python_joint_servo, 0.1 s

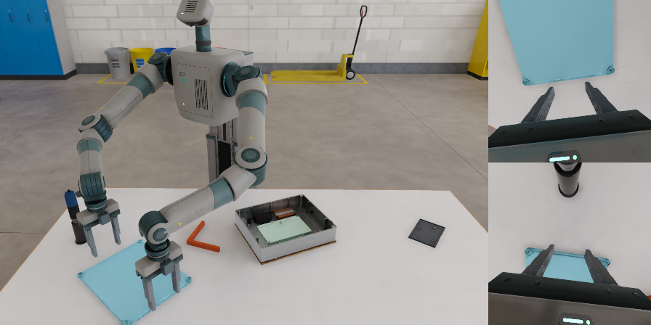R joints 67 2 -83 58 -113 82 154, 681 40 40, 0 0 -100, -99 13 0, 78. L joints 64 36 -74 59 72 -79 -76, 724 376 40, 0 -1 -100, -99 13 0, 78. Torso joints 769. Base. Camera 1230 1026 896, -73 -51 -46, -57 82 -1
right.servo_j([1.165, 0.032, -1.453, 1.012, -1.976, 1.437, 2.683])
right.gripper.move(0.078)
left.servo_j([1.123, 0.635, -1.299, 1.031, 1.265, -1.378, -1.327])
left.gripper.move(0.078)
torso.move(0.769)
base.move(0.000, 0.000, 0.000)

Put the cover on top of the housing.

right.servo_j([1.140, 0.017, -1.463, 0.969, -1.990, 1.402, 2.667])
left.servo_j([1.102, 0.608, -1.304, 0.984, 1.250, -1.348, -1.350])
